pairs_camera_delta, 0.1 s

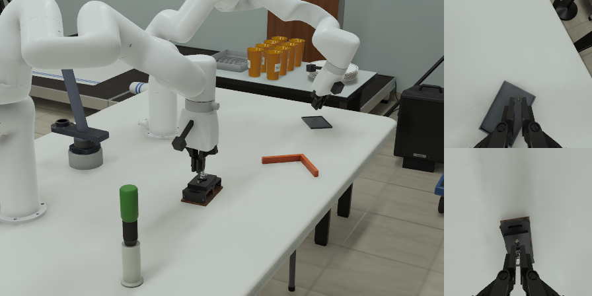R -62 37 1724, -4 93 38, -86 -22 45, 6. L 342 -162 2337, -28 72 64, 79 -21 58, 10. Camera 786, 2 -93 -37

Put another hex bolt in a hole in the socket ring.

R: position x=+0 y=+4 z=+2 grip=-6 | L: position x=+0 y=+0 z=+0
